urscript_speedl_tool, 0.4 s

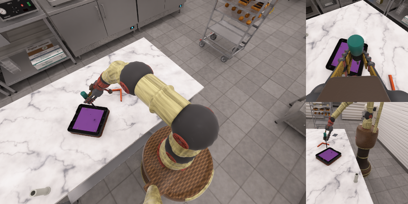R -458 805 468, -70 71 -11, -16 0 99, 33. Base. Camera 1039, 0 88 48, 100 0 0

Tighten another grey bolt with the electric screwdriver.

speedl(in_tool([0.118, 0.057, 0.145, 0.00, 0.00, 0.01]), a=5)
rq_move(216)
set_base([0.000, 0.000, 0.000])
